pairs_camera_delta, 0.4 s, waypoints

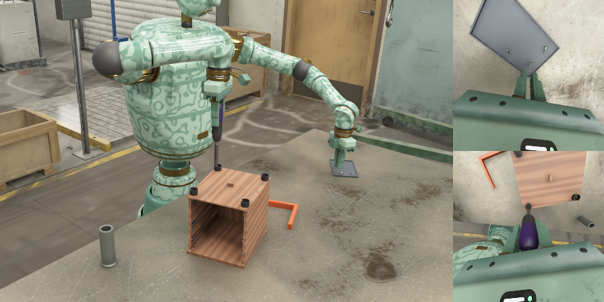R -25 -89 1369, -3 92 39, -34 36 -87, 31. L 429 52 1826, -4 92 40, 38 38 -84, 9. Base. Camera 809, 3 -92 -40

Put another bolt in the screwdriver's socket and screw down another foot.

R: position x=+0 y=-3 z=-2 rotation rx=+0.3 ry=+0.0 rz=+0.0 grip=-10 | L: position x=+0 y=+0 z=+0 grip=+1
